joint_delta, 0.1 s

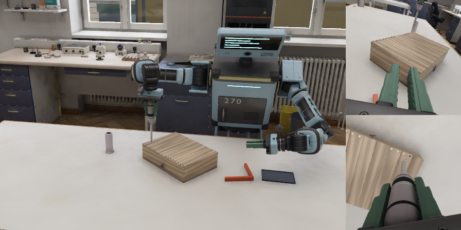R joints 137 71 -89 100 -82 104 35, 477 -436 1017, 3 0 -100, -9 -100 -1, 32. L joints 80 27 -44 80 -58 65 -70, 566 29 937, -8 -98 -16, -100 8 0, 13. Torso joints 365. Base. Camera 2054 -68 1643, -92 -15 -37, -17 99 1

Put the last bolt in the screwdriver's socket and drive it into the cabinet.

R492515500496490497479468 L500500500500500500500500
